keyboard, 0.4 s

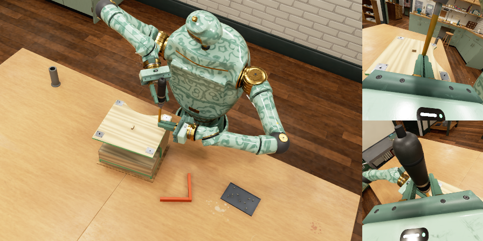R 14 1046 1015, 30 47 -83, -94 -1 -35, 32. L 20 1189 1017, -91 16 37, 38 0 93, 2. Camera 1442, 6 75 66, 100 -8 0

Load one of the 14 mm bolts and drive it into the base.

R> x10 L> f1 z15
